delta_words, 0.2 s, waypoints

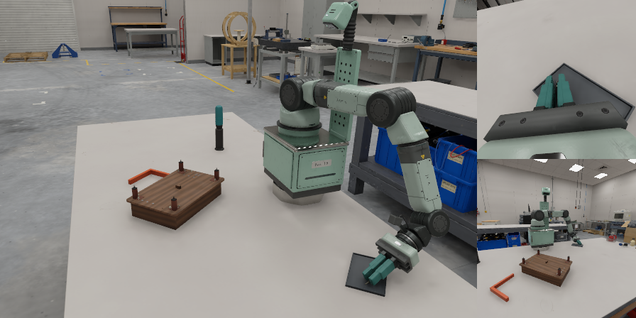R 345 636 780, -78 48 -41, -47 0 88, 11. Camera 659, 0 37 93, 100 -1 0

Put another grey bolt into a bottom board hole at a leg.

R down 3
